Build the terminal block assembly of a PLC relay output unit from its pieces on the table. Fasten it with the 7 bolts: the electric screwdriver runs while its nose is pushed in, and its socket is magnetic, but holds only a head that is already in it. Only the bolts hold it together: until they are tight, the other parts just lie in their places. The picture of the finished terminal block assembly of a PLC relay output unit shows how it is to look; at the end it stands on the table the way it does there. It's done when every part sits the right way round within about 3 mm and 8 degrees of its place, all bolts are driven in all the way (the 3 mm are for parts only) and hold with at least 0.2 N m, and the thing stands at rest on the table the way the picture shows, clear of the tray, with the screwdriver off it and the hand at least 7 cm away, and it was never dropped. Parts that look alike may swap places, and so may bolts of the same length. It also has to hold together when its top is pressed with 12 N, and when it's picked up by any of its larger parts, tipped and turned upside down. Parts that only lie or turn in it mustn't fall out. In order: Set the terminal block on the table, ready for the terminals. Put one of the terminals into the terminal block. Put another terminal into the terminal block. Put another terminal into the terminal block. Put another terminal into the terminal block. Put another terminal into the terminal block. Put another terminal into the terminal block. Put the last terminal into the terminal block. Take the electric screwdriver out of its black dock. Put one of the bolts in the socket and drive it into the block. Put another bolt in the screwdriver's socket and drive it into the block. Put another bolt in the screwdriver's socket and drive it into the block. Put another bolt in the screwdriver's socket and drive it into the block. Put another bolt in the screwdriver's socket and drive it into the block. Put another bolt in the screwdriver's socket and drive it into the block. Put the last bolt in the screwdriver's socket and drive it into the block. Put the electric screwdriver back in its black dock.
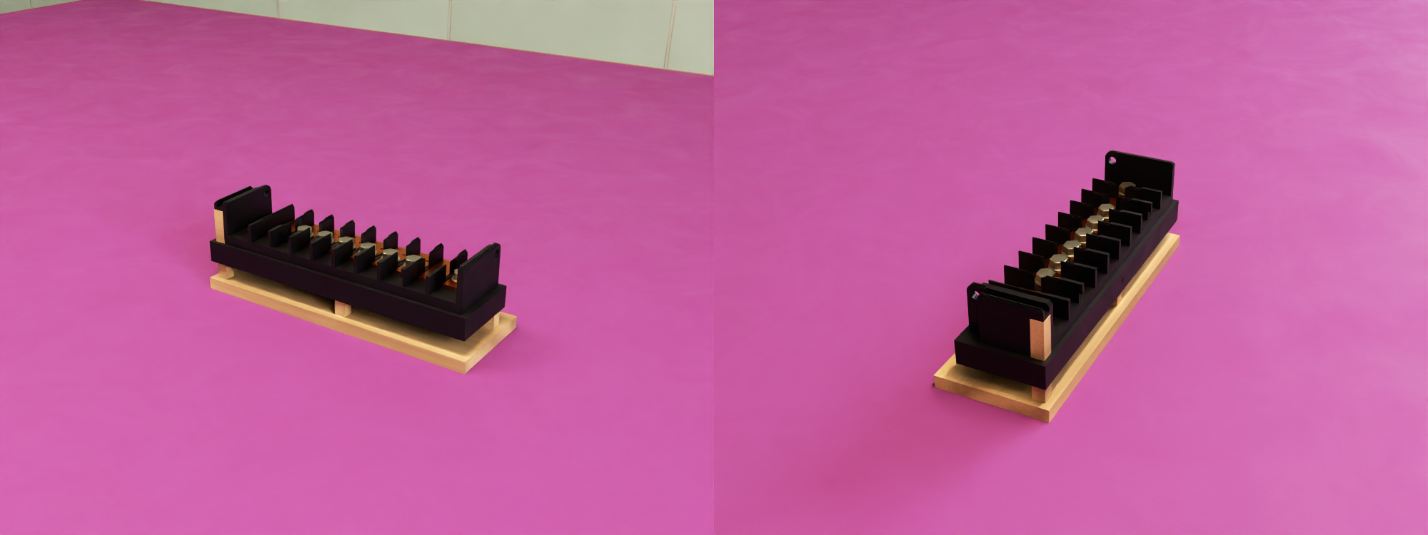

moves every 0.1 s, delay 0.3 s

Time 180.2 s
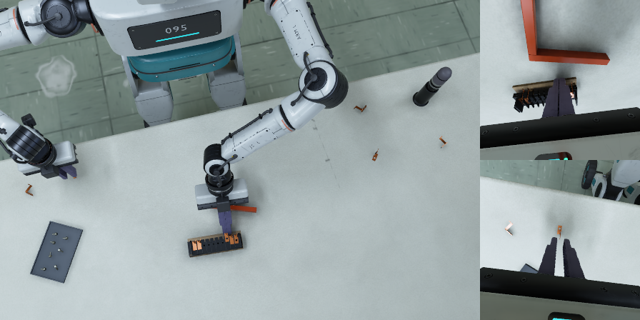C574 R383806326500600500596500527014e326730374 L491817288509587451598500518000e543720353

L501500500500500500507
hold
hold
hold
hold
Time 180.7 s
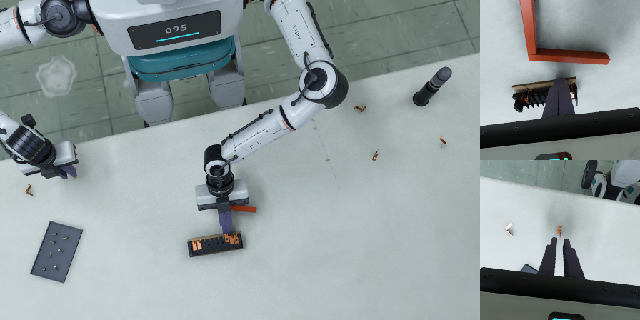C574 R383806326500600500596500527014e326730374 L491817288508587451599500517007e543720353

hold
hold
hold
hold
hold
